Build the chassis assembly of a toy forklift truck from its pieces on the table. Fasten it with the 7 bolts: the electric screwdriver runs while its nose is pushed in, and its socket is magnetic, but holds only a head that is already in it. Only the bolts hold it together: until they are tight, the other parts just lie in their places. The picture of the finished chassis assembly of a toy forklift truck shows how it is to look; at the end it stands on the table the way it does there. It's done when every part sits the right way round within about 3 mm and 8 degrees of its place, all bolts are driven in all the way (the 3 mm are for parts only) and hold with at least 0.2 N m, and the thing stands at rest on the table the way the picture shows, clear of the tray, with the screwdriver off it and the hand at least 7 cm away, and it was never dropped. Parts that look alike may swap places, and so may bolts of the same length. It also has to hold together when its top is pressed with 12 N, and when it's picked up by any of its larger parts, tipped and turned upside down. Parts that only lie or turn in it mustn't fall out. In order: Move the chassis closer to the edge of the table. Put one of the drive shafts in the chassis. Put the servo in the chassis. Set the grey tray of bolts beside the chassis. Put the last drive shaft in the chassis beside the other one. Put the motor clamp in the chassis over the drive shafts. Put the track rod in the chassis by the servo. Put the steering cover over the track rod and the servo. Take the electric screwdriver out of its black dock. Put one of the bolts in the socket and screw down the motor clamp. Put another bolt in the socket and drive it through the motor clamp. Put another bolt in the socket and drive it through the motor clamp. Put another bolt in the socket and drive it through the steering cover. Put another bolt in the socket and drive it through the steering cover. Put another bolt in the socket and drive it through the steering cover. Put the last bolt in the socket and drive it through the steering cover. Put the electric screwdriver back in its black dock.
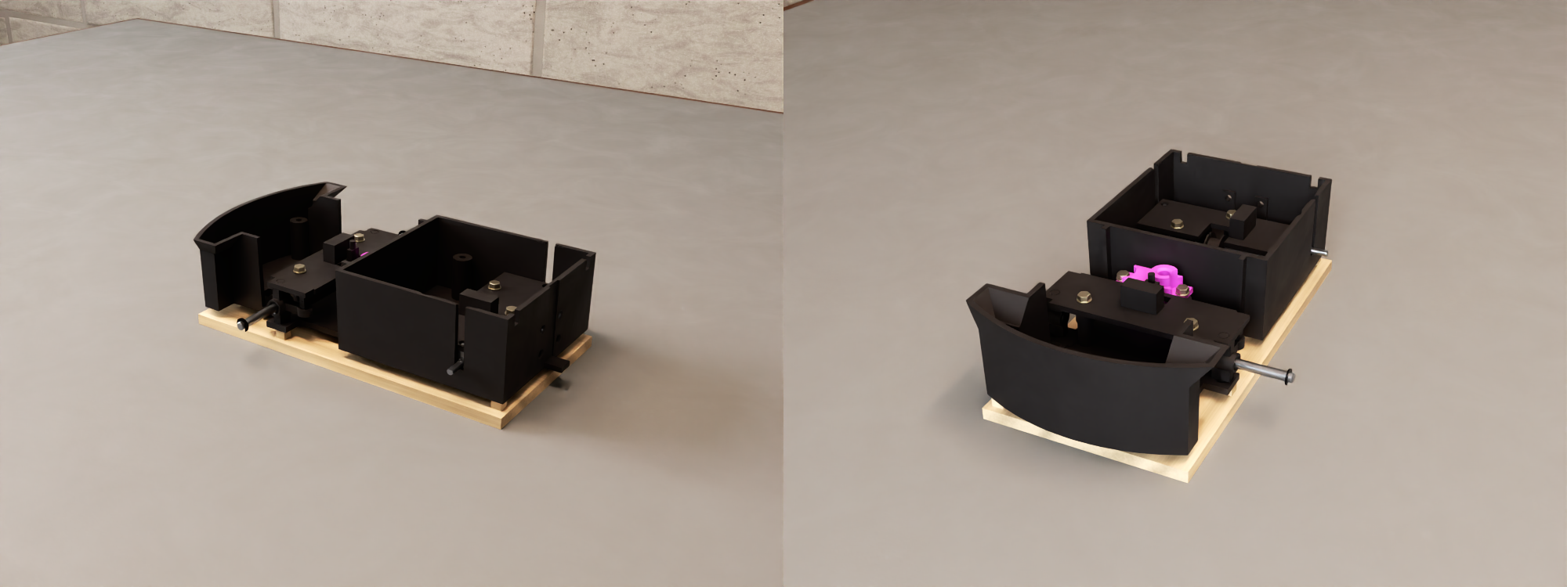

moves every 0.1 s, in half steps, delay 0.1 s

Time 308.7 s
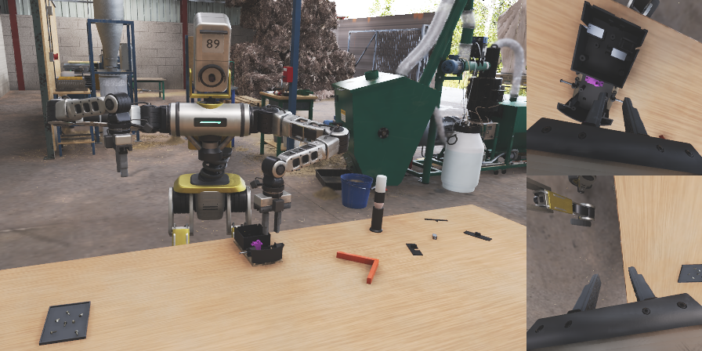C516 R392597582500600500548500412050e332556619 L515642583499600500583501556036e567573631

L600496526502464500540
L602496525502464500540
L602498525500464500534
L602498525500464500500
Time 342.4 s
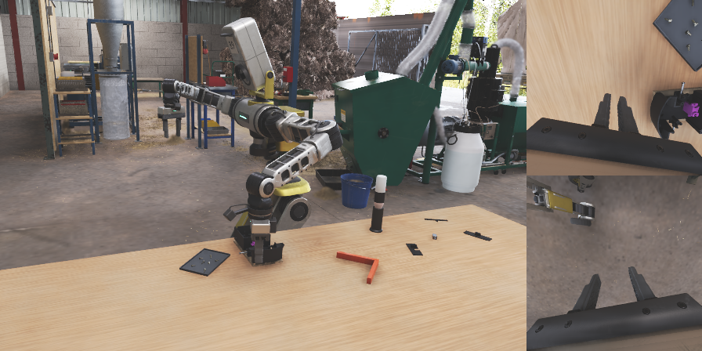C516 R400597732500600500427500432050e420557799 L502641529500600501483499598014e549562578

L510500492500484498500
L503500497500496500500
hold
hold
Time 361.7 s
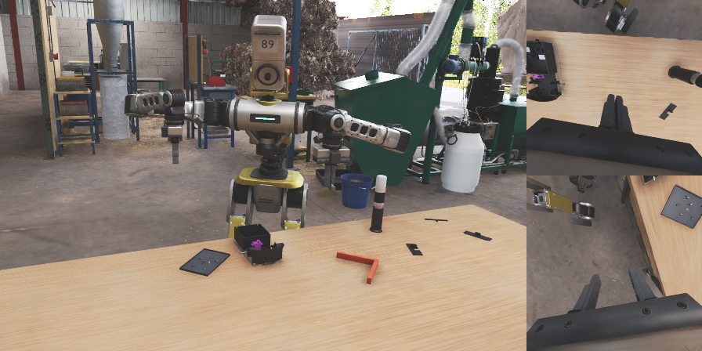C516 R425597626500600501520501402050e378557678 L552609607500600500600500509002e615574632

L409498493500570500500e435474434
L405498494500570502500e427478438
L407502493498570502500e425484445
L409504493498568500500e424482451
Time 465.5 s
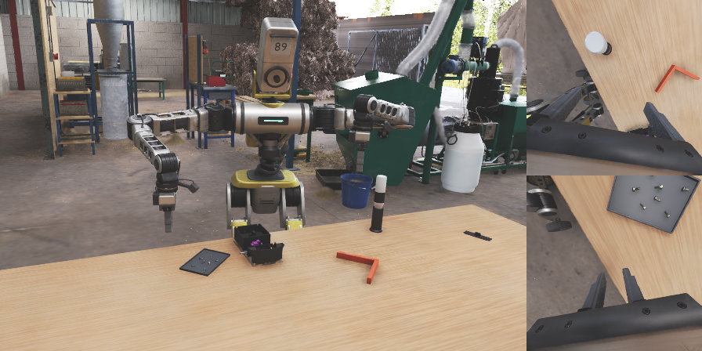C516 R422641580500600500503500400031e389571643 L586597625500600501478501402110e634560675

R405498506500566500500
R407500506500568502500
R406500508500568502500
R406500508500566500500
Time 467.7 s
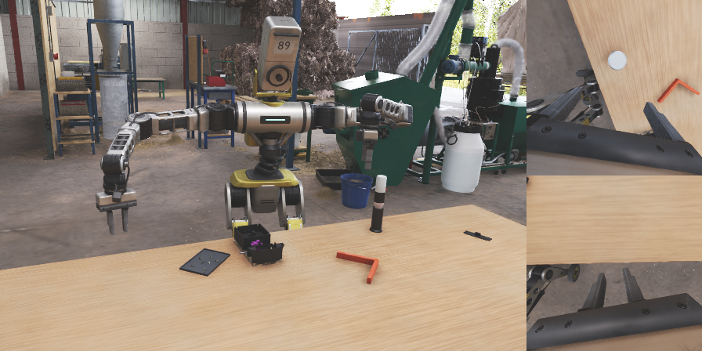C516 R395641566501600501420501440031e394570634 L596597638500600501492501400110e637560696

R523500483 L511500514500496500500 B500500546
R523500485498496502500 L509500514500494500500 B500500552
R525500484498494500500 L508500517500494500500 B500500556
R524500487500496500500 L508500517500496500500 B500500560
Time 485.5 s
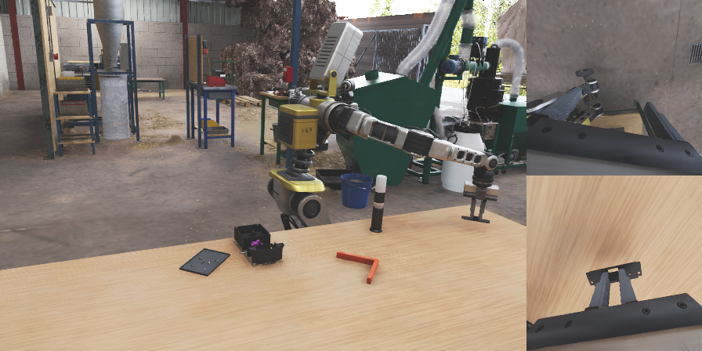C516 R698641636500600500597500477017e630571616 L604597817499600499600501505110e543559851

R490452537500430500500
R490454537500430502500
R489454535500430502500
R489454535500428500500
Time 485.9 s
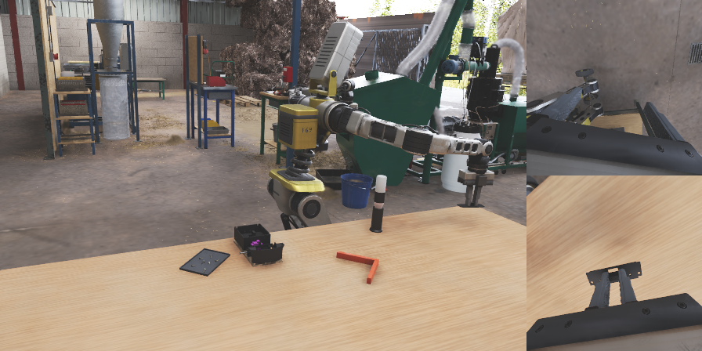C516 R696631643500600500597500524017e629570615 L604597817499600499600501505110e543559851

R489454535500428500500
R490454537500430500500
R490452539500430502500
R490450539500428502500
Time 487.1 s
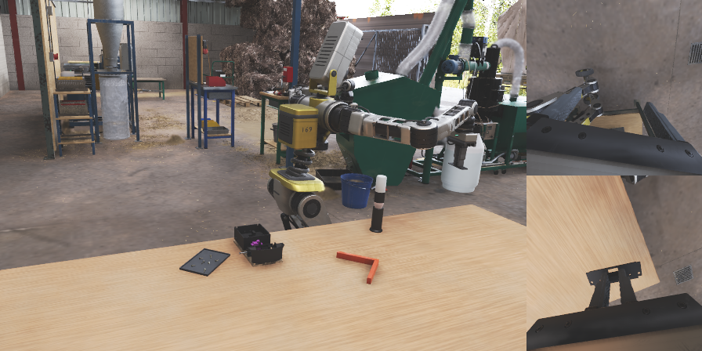C516 R689600667500600500474500597017e636565621 L604597817499600499600501505110e543559851

R495482515500472500500
R497490507500488500500
hold
hold
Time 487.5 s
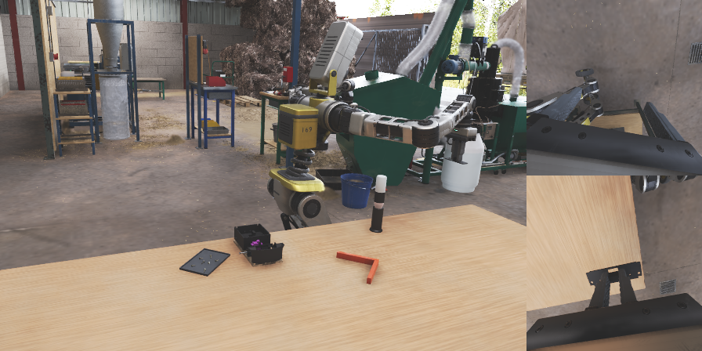C516 R688598669501600500462500592017e637565622 L604597817499600499600501505110e543559851

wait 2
B496500500
B488500500
B478500500
B468500500
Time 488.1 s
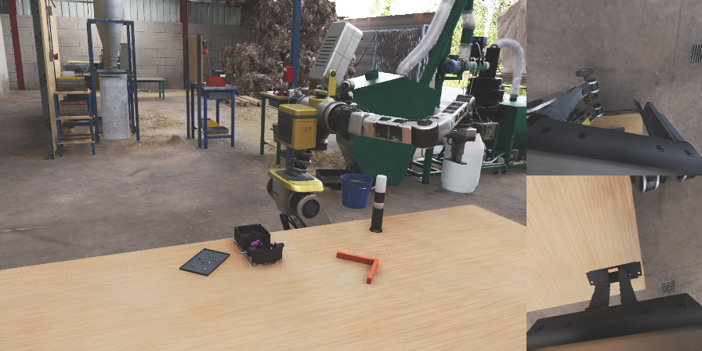C516 R684598667500600500462500593017e633565620 L600597816499600499600501505110e538559849

B459500500
B451500500
B445500501
B440500501
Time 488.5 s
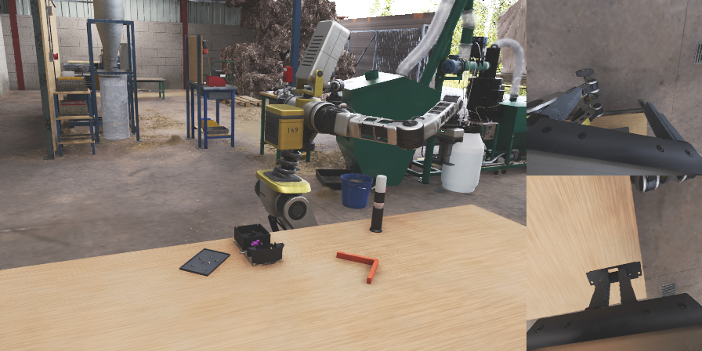C516 R668598660500600500462500593017e614565612 L584597809499600499600501505110e519559841

B436500500
B434500500
B433500500
B433500500
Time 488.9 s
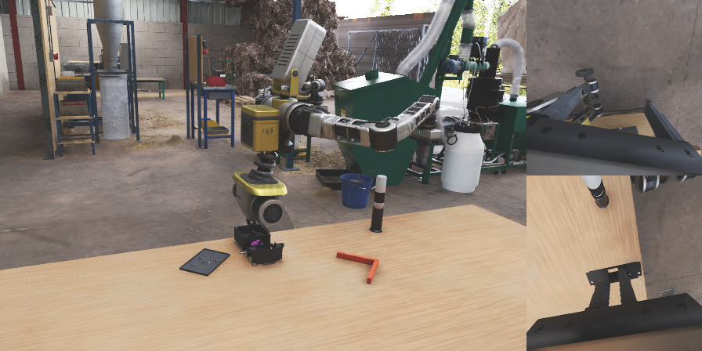C516 R638598648501600500462500593017e587565600 L554597796499600499600501505110e492559830

B435500500
B439500501
B445500501
B451500500
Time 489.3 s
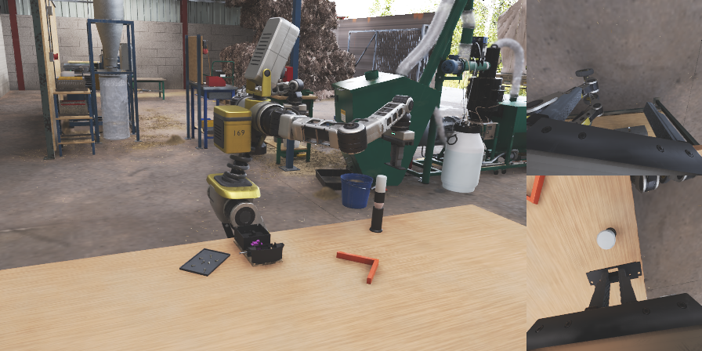C516 R613598637501600500462500592017e563565590 L528597786500600499600500505110e467559819

B458500500
B466500500
B475500500
B485500500
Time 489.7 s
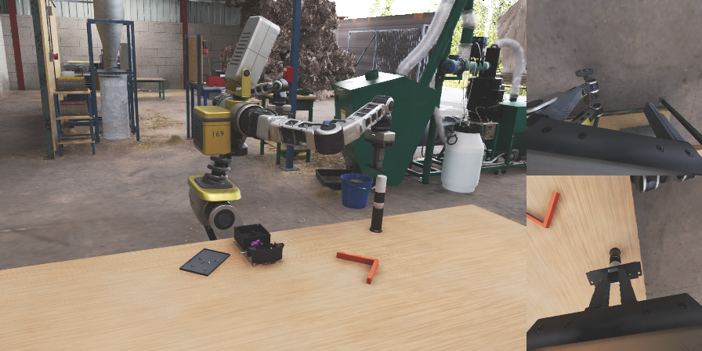C516 R599598631501600500462500592017e548565584 L514597780500600499600500505110e453559813

hold
R502502498 L504502499 B500500496
R498502492 L508502498500502500500 B501500490
R492500481500504502500 L513500493500504500500 B500500483
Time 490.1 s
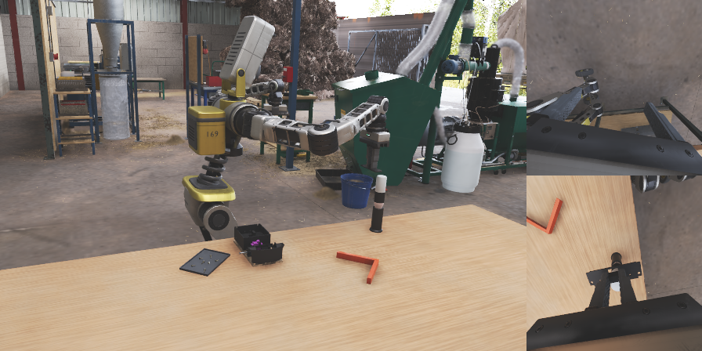C516 R597598628500600500463500593017e545565582 L515597778500600499600500503110e454559813

R488498474500506500500 L516498488500506500500 B499500477
R488500472500506500500 L520500488500506500500 B499500470
R488500474500506500500 L518500488500506500500 B500500464
R488500474500506500500 L517500486500506500500 B500500458
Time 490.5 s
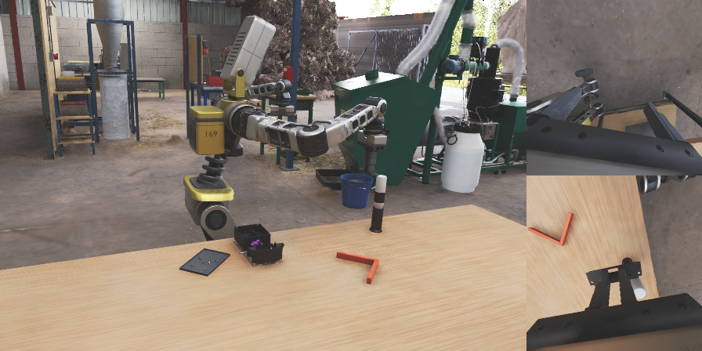C516 R590598613500600500474500597017e531564571 L525597772499600499600500492110e471559812

R487500476500504500500 L517500486500506500500 B500500452
R485500477500504500500 L516500486 B500500447
R485500479500506500500 L514500487500504500500 B500500442
R484500483 L512500487500506500500 B500500438
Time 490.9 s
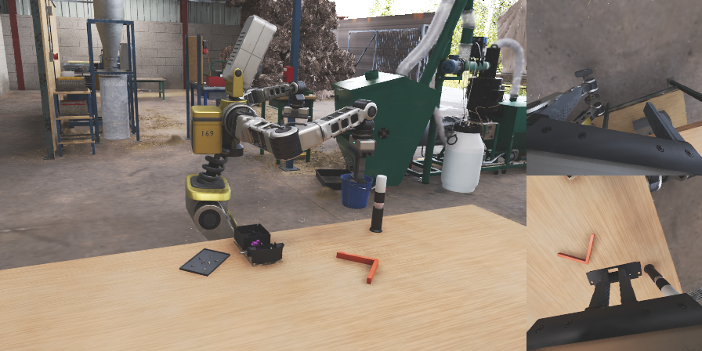C516 R574598590500600500493500600017e508564559 L541597758499600499596501474110e496559807

R484500483500504502500 L512498487 B500500433
R485500485500504502500 L510498488500504500500 B500500429
R485500487500504500500 L508500488500504500500 B500500426
R487500488500504500500 L506500489500504498500 B500500423
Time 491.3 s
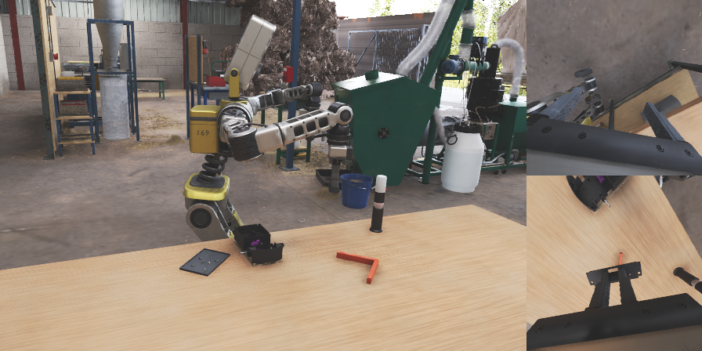C516 R545598563500600500520500598017e476564552 L559597733499600500585501448110e525558794

R488500490 L504500491 B500500421
R489500494500502500500 L504500491500502500500 B500500419
R491500496498502500500 L502500491 B500500417
R493500495 L501500494500502500500 B500500417
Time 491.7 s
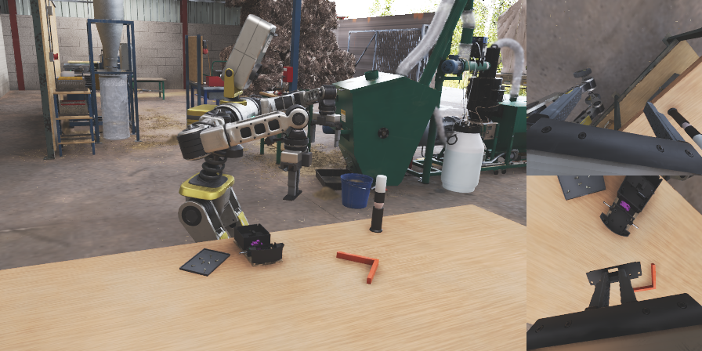C516 R514598546500600500542500591017e441563552 L568597709499600500571501430110e552558773

R496500499500502500500 B500500417
R498500500 B500500417
L500500500 B500500417
B500500419
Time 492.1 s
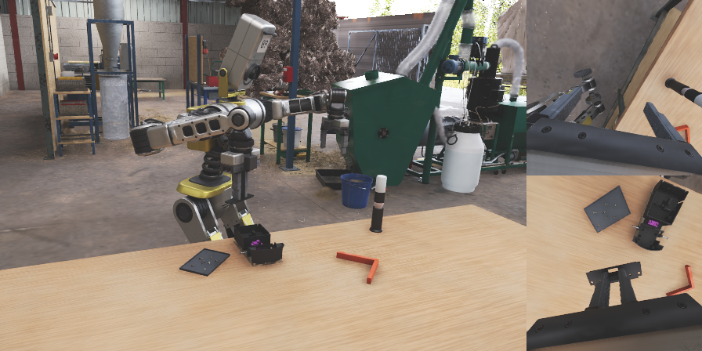C516 R477598537500600500565500576017e408563562 L571597680499600500550501414110e572558747

R504498501 L500500502 B500500421
R508498500500498500500 L501500506 B500500424
R510500500 L502500508500498500500 B500500426
R512500499500498500500 L502500510 B500500430
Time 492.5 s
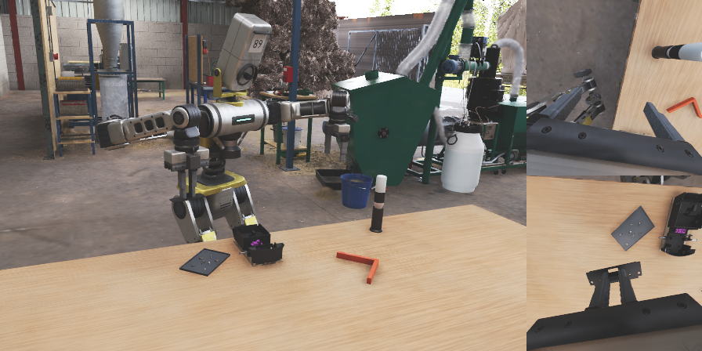C516 R443598537500600500581500559017e382563577 L568597655499600500528501404110e584558720

R514500497500496500500 L503500512500496500500 B500500434
R516500497 L503500512 B500500438
R518500496500496500500 L505500513500496500500 B500500442
R520500496500496500500 L507500515 B500500447
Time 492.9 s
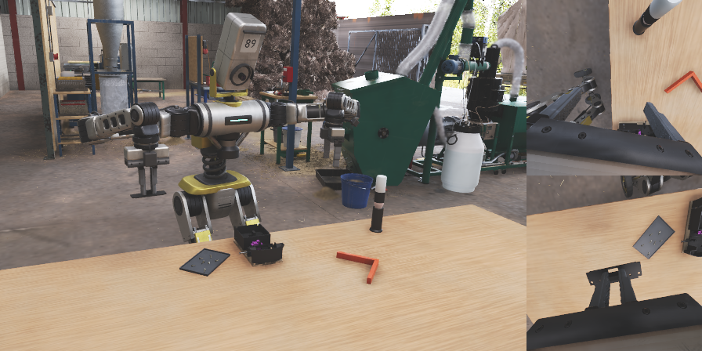C516 R415598544500600500590500543017e366564592 L560597634499600501510501400110e589558698

R521500493500496500500 L507500515500496500500 B500500453
R523500491500496500500 L508500517500494500500 B500500459
R525500491500494500500 L510500516500494500500 B500500465
R527498490500494500500 L510500518500496500500 B500500471
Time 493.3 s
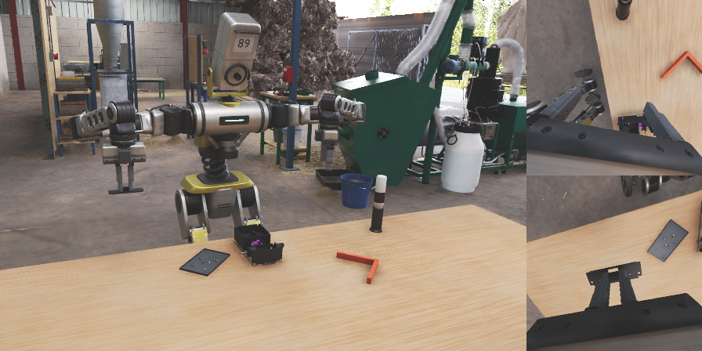C516 R403598548500600500594500534017e358564601 L555597626499600501501501400110e591559686

R527498490500494500500 L512500518500494500500 B500500478
R526500488 L512500518500494500500 B500500484
R526500488500494500500 L512500518500494500500 B500500490
R526500488500494500500 L510500518500494500500
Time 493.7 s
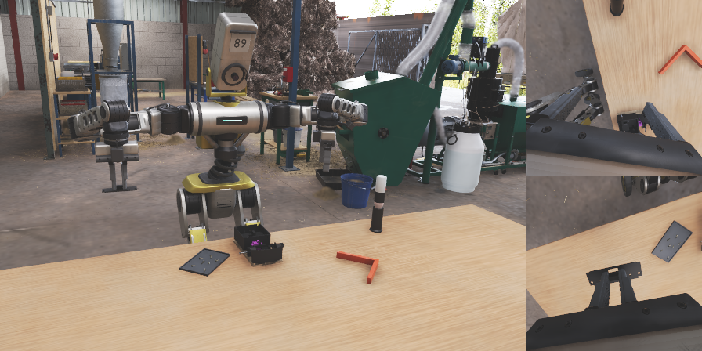C516 R401598549500600500595500532017e357565602 L554597624499600501499501400110e591559684

R524500489500494500500 L510500518
R521500491 L509500514500496500500
R513500495500498500500 L506500509
hold
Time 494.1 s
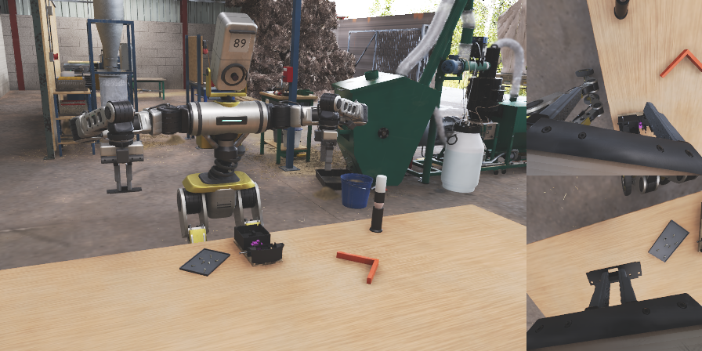C516 R405598547500600500593500536017e360565599 L556597628499600501502501400110e592560688

hold
hold
hold
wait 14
R511504504 L513502501500502500460
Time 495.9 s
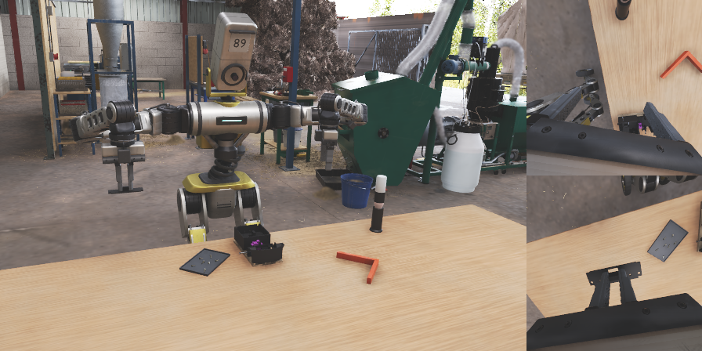C516 R405598547500600500593500536017e360565599 L556597628499600501502501400110e592560688

R530510508 L531504504500506500460
R554520515 L557506506500512500460
R576530523 L580510510500518500479
R589536526500498500500 L594512511500522500500
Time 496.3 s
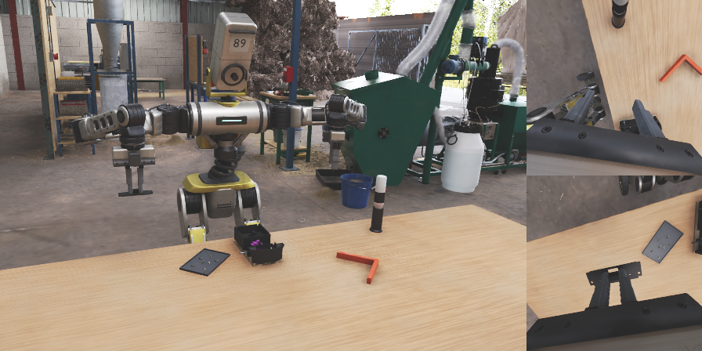C516 R419603551500600500593500536017e364567595 L571598629499600501491501400056e592561694

R594538527 L599512512500524500500
R594540527 L601512513500524498500
R592542527 L601512513500522498500
R594542527 L599512512500522498500
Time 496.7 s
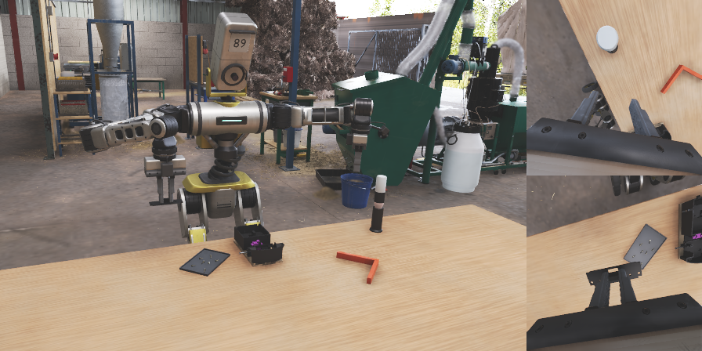C516 R437611557500600500593500536017e374571588 L590601632499600501476500403056e591563701

R598542526 L592510511500520498500
R600542526500498500500 L577508508500518500500
R599540524 L557504506500514500500
R597540524 L531502504500508498500
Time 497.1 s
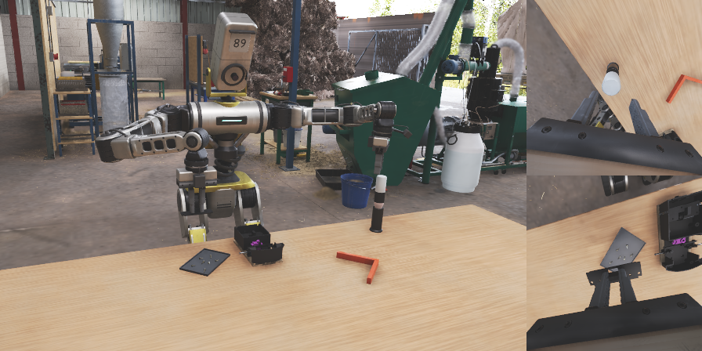C516 R459620562499600500593501537017e390577581 L607603634499600501464500407056e591563702

R594542527 L513500501
R592544527
R591542525
R591540524500498498500
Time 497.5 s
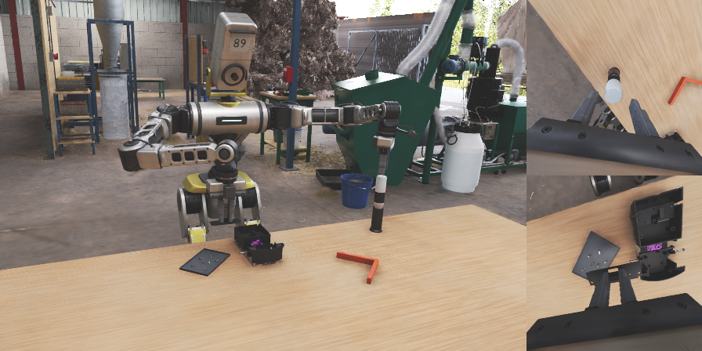C516 R482631569499600500593501537017e409582578 L609603634500600500463500407056e591563702

R589538522
R582538521
R574538521
R555538517
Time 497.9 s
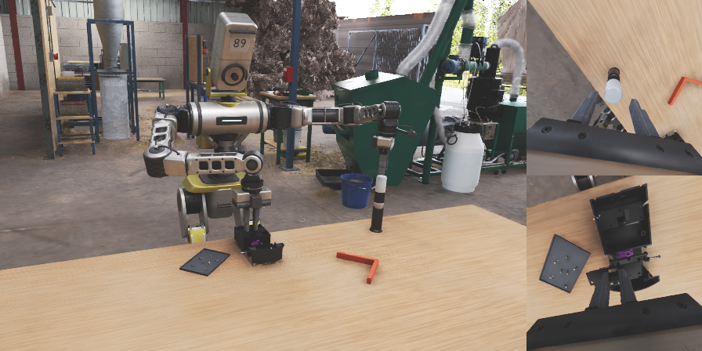C516 R497638573500600500592500538017e426586580 L609603634500600500463500407056e591563702

R528538508
R511530502
hold
R500502500
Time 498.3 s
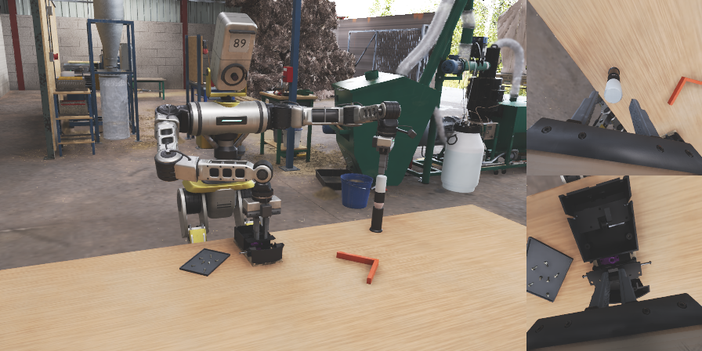C516 R501644574500600500592500538017e430588582 L608603634500600500463500407056e591563702

hold
hold
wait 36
R500504500
R502514502
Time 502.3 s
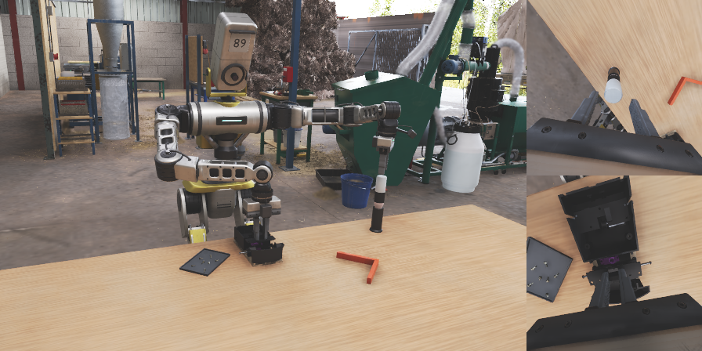C516 R501645574500600500592500538017e430588581 L608603634500600500463500407056e591563702

R504522501
R502520500
R502514498
R500514498
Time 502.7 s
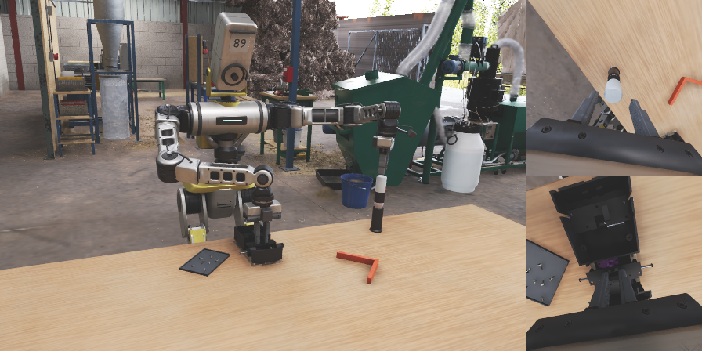C516 R502648574500600500592500538017e431589582 L608602634500600500463500407056e591563702

hold
R500514500
hold
hold
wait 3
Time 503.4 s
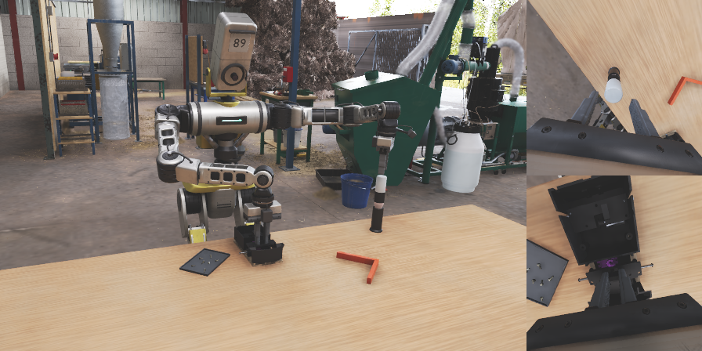C516 R502648574500600500592500538017e431590582 L608603634500600500463500407056e591563702

R498512502
R498512500
hold
hold
R500512498
R500512500
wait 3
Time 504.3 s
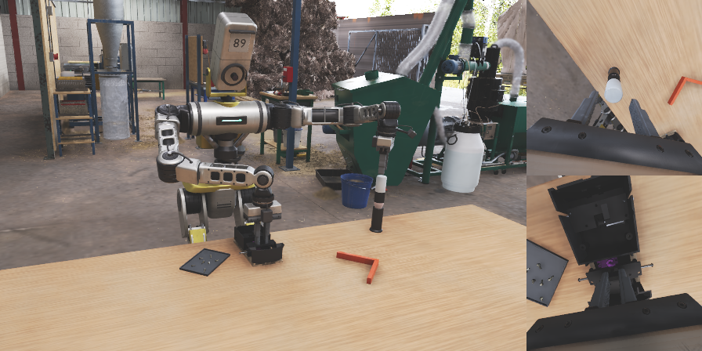C516 R502648574500600500592500538017e431590582 L608603634500600500463500407056e591563702

R498512500
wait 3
Re502472491
R498508500
R500494498
R500486502
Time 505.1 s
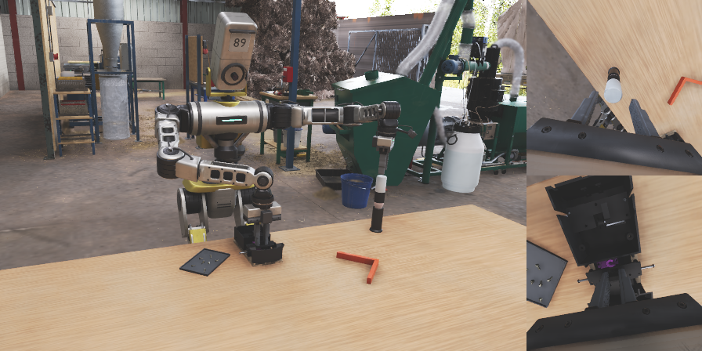C516 R502649574500600500592500538017e431586581 L609603634500600500463500407056e591563702

R500480500
R500484500
hold
hold
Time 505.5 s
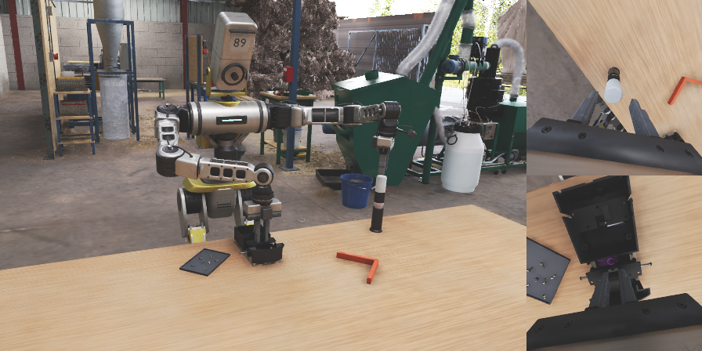C516 R502646574500600500592500538017e430584581 L608603634500600500463500407056e591563702

hold
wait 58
R500498500498500500500
R500494500493500497500
R498496500491498496500
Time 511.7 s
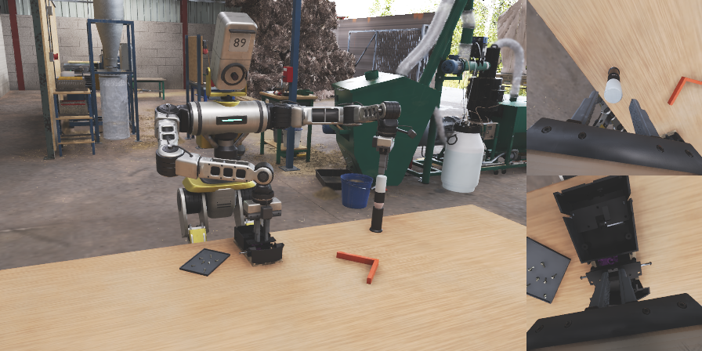C516 R502645574501600498592500538017e430584580 L609603634500600500463500407056e591563702

R498508500493500495500
R500516500
R500518500
R502516498
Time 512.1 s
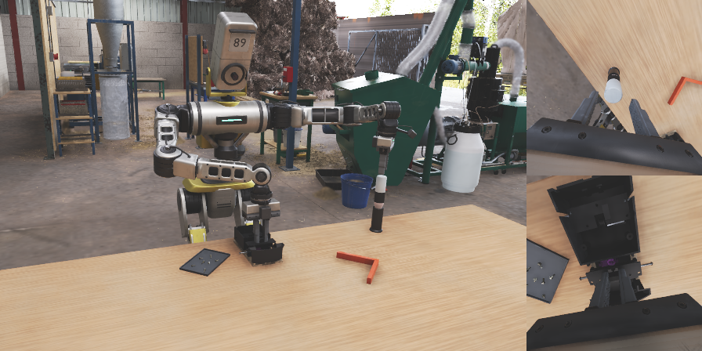C516 R502648574503600495592500538017e429585580 L608603634500600500463500407056e591563702

R502512498
R500508500
hold
hold
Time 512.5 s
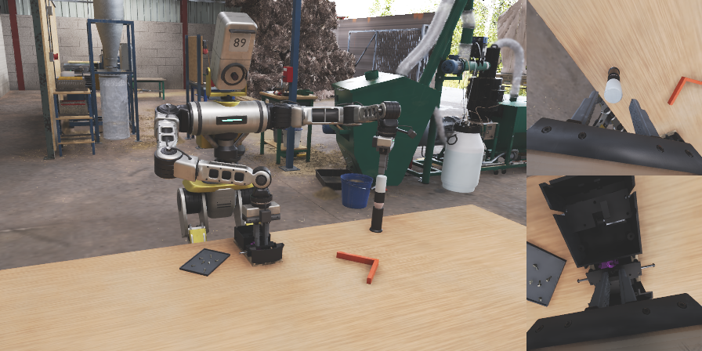C516 R502650574503600495592500538017e429586581 L608603634500600500463500407056e591563702

R500500500
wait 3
R500502500
hold
R500502500500500500515
R500502500500500500506
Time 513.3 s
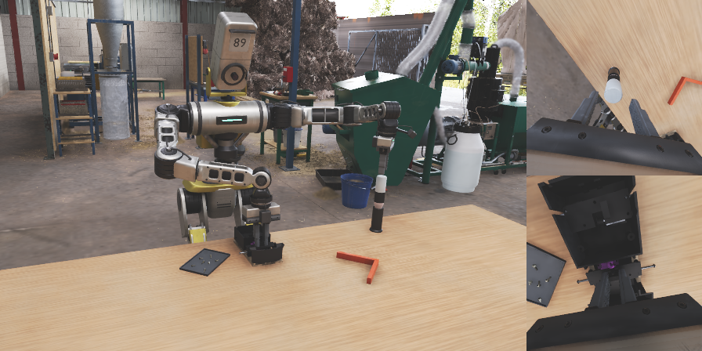C516 R502650574503600495593500538032e429586581 L608603634500600500463500407056e591563702

hold
hold
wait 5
Re503476493
hold
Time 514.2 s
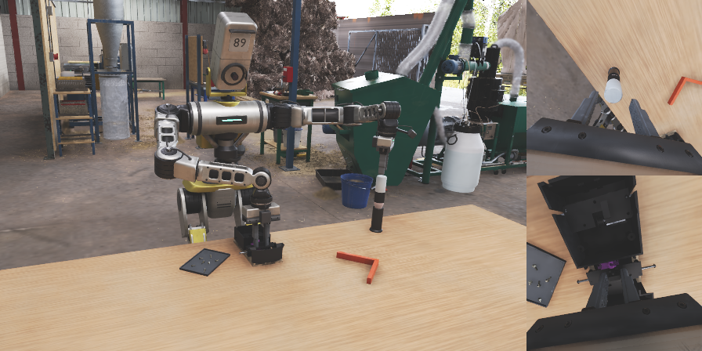C516 R502650574503600495592500538023e429584580 L608603634500600500463500407056e591563702

hold
hold
hold
hold
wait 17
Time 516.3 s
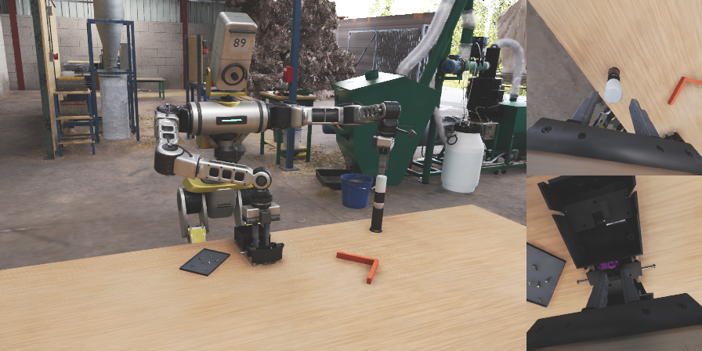C516 R502650574503600495592500538023e429583580 L608603634500600500463500407056e591563702

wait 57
R500500500
hold
hold
hold
hold
hold
hold
hold
hold
hold
hold
hold
hold
hold
hold
hold
hold
hold
hold
hold
L500502500
L500516502
L501534504500500498500
L500550502
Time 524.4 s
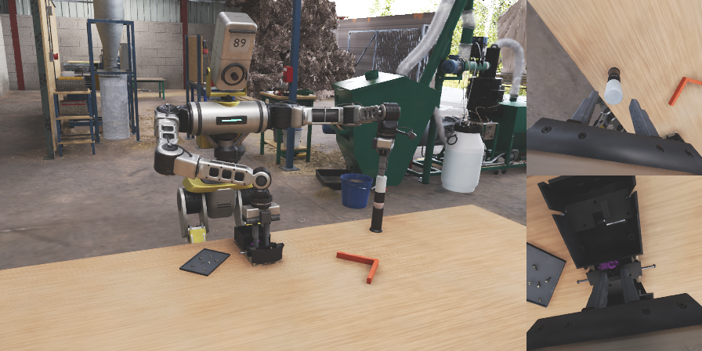C516 R502650574503600495592500538023e429583580 L609608634500600500463500407056e591564703

L500558500
L500560500
L500558500
L500550500
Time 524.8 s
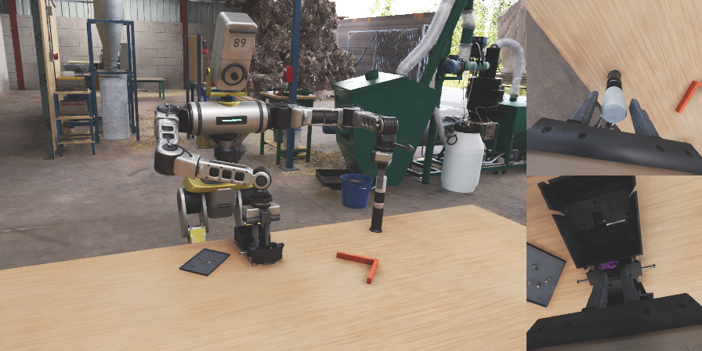C516 R502650574503600495592500538023e429583580 L609619634500600500463500407056e591565704

L502538500
L500528500
L500524500
L500514500
